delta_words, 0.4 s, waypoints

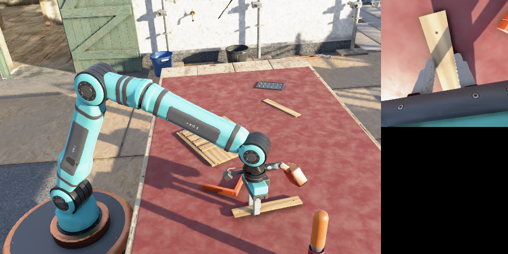R 142 809 869, -1 100 -1, -20 1 98, 33. Base. Camera 832, -4 49 87, 100 8 0

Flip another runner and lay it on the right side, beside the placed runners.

R left 20 up 58 away 56 ccw 2 close 10 B500500500
